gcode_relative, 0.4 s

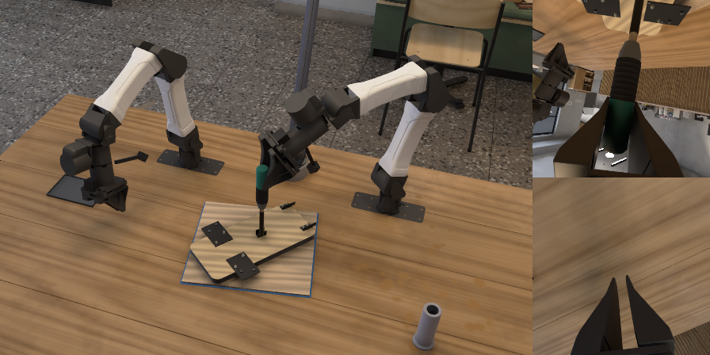R 362 -360 61, 24 14 -96, 19 96 19, 13. L 319 21 219, 58 -63 -52, 73 68 -1, 30. Camera 1355 363 1150, -73 -24 -64, -32 95 1

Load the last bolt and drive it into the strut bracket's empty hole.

T1 G91 G1 X-39.7 Y-73.1 Z-12.3 A-5.3 B5.7 C-4.5 S13.0
T2 G91 G1 X0.3 Y0.3 Z0.2 A0.0 B0.0 C0.0 S19.6
